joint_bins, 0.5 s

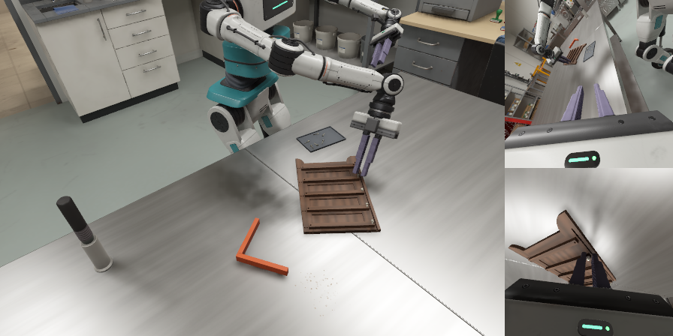R joints 79 16 -101 48 -113 91 -49, 594 -303 35, -2 -51 -86, 100 -7 2, 14. L joints 31 70 -46 81 -36 73 -141, 439 282 124, 10 -91 -41, -77 19 -61, 27. Torso joints 344. Base. Camera 798 -1084 703, -48 61 -64, 82 56 -8

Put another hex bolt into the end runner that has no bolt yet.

140 177 156 204 159 132 133 28 128 128 128 128 128 128 128 54 128 128 128 128
